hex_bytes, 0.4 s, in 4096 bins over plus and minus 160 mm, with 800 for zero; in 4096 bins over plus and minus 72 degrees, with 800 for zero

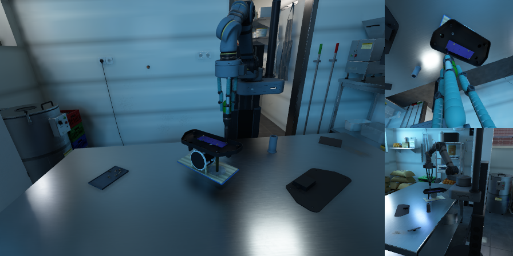R 138 225 764, 1 100 4, -91 2 -41, 35. Base. Camera 512, -2 37 93, 100 5 0

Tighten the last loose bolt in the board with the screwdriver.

7F480184C8087F4800FFF800800800
